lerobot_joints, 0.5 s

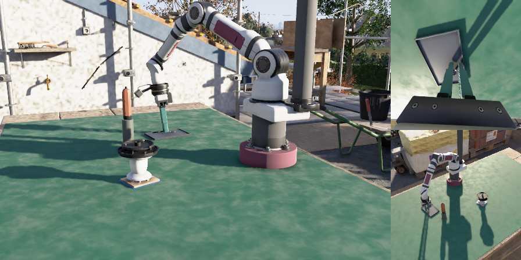R joints 62 55 80 -23 57 115, 200 -424 19, -12 1 -99, -12 -99 0, 11. Camera 615 1044 391, -33 -91 -24, -94 34 -1
{"j1.pos": 61.8, "j2.pos": 55.2, "j3.pos": 79.7, "j4.pos": -23.2, "j5.pos": 57.1, "j6.pos": 115.0, "grip.pos": 14}

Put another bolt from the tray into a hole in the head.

{"j1.pos": 61.9, "j2.pos": 52.4, "j3.pos": 82.0, "j4.pos": -22.7, "j5.pos": 55.9, "j6.pos": 117.2, "grip.pos": 14}
